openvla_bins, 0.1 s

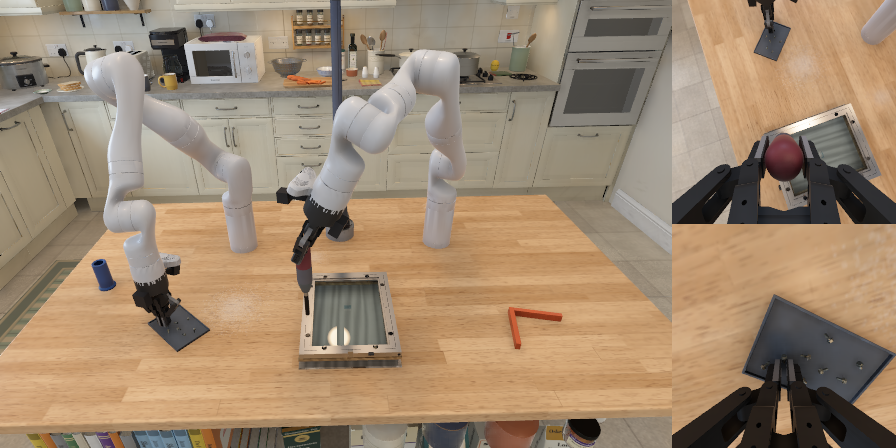R -455 246 1091, 2 85 52, 96 13 -25, 6. L -70 54 880, -38 71 59, 33 -49 81, 34. Camera 798, -2 -86 -52

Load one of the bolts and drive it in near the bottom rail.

128 129 129 128 128 128 24 128 128 128 128 128 128 1
